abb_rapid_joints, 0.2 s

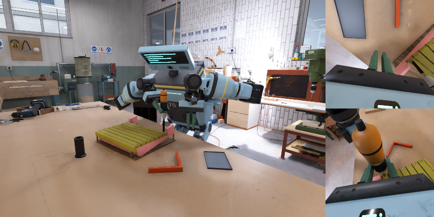R joints 110 4 -61 94 -113 63 8, 522 188 947, 22 80 -56, 96 -26 0, 34. L joints 133 61 -83 108 -83 101 68, 498 327 885, 1 0 -100, 34 -94 0, 11. Torso joints 263. Base. Camera 1240 719 1153, -78 -59 -22, -60 80 0
T_ROB_R: MoveAbsJ [110.4,3.7,-61.0,94.5,-112.8,62.6,8.0], vmax, fine, tool0;
T_ROB_R: g_MoveTo 34.5;
T_ROB_L: MoveAbsJ [133.3,61.0,-83.2,107.7,-82.6,101.5,67.6], vmax, fine, tool0;
T_ROB_L: g_MoveTo 11.5;
Set_torso [263.0];
Set_base [0.0,0.0,0.0];

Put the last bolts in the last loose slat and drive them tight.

T_ROB_R: MoveAbsJ [110.4,3.7,-61.1,94.4,-112.8,62.7,8.0], vmax, fine, tool0;
T_ROB_R: g_MoveTo 0.0;
